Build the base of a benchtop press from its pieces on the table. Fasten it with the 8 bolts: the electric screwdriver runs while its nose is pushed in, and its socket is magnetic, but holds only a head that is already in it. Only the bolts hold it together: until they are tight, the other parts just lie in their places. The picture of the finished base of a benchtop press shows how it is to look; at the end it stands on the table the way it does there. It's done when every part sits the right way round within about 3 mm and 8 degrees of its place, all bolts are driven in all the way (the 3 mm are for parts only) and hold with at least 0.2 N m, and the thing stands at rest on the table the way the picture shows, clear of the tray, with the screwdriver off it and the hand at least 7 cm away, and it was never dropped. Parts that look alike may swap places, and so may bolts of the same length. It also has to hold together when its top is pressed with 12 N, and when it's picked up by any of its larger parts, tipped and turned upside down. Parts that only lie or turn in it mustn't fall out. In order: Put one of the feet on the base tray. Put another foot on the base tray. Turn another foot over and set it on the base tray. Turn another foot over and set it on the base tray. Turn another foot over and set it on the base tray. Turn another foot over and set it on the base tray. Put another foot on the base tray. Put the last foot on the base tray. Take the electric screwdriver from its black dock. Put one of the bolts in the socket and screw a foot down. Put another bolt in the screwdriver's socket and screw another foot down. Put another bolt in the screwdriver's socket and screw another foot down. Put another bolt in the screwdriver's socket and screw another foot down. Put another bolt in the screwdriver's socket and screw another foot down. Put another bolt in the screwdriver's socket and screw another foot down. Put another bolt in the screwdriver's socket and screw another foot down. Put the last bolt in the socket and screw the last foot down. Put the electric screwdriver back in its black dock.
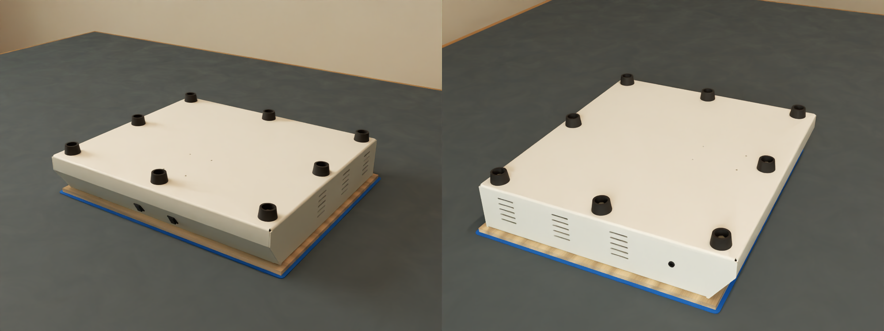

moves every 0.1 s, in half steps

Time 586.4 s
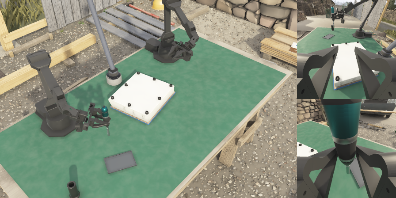C542 R449762492593534485483502401031 L532757618427522435433498574033

R422470361492544494500
R422470357494542496500
R424472357494538496500
R424472359494536496500
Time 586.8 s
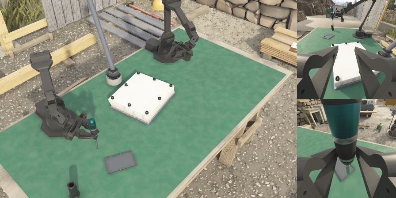C542 R437761471587533465462501408031 L532757618427522435433498574033

R422474361494534496500
R422474361494532496500
R422476361494530496500
R422480363492526498500
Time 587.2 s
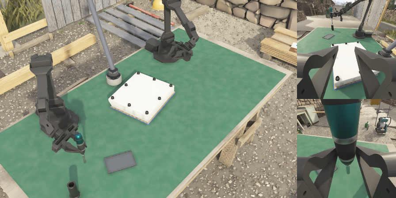C542 R425762451580534451447502415031 L532757618427522435433498574033

R425486372494524498500
R433492382494520498500
R445498403494516498500
R458504425494512498500 L502482504
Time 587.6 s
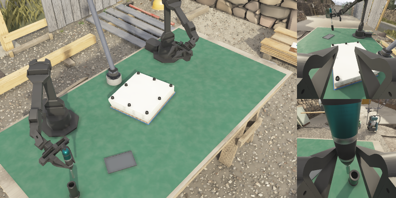C542 R414765435574534443438502421031 L532757618427522435433498574033

R473506452496508498500
R483508475498504498500
R491500487
R494490492496502498500
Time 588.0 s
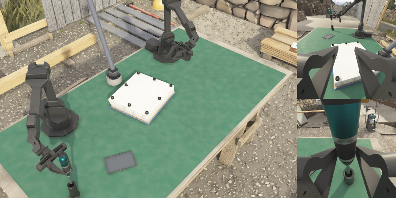C542 R412770431573536442437503422031 L532757618427522435433498574033

R496482494
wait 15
R498482496
R502486496
R506494498496500498500
R508508500496498498500
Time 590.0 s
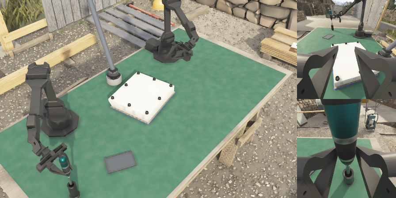C542 R412771431573536442437503423031 L532757618427522435433498574033

R510522501
R510536501
R508546500
R508552500
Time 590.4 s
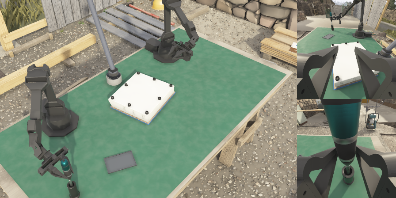C542 R412778431573536442437502422031 L532757618427522435433498574033

R506554500
R506548500
R506540500498500498500
R506528498
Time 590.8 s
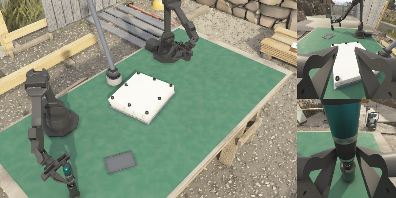C542 R412789432573536442437502422031 L532757618427522435433498574033

R506520498
R506510500
R506504500498498498500
R508498500
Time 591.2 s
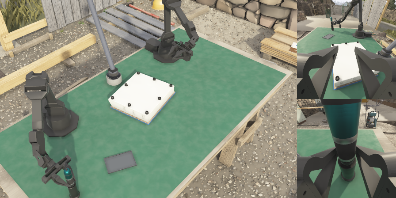C542 R412793432573537442437502422031 L532757618427522435433498574033

R508498500
hold
R508496500
hold
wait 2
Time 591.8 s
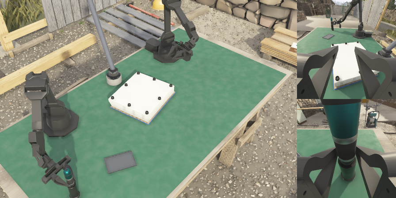C542 R412793432573536442437502422031 L532757618427522435433498574033

R508496500498498500529
hold
hold
hold
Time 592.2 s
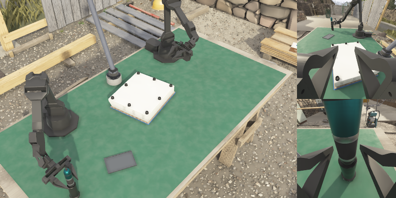C542 R412794432573537443438502422059 L532757618427522435433498574033

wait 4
R506490498
hold
hold
R500486500496500498500
R494476500494500500500
R482474507
R465474516
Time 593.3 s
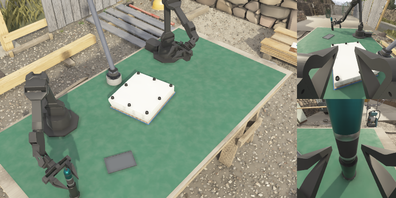C542 R411794433573537443438502422060 L532757618427522435433498574033

R452472525
R446474531
R452474529
R463476522
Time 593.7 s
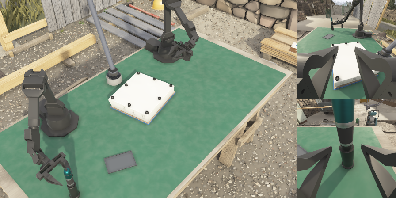C542 R404794437573537443438503422060 L532757618427522435433498574033

R475476515
R488478507
hold
hold
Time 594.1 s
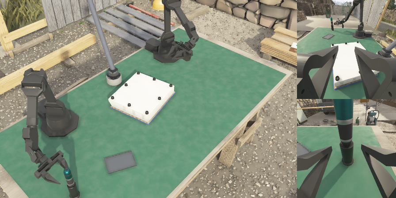C542 R402794439573537443438503422060 L532757618427522435433498574033

hold
hold
hold
hold
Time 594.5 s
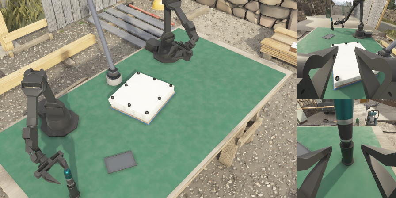C542 R402794439573537443438503422060 L532757618427522435433498574033

hold
hold
hold
hold
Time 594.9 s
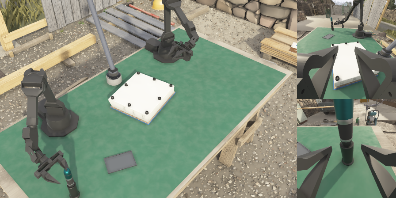C542 R402794439573537443438503422060 L532757618427522435433498574033

done
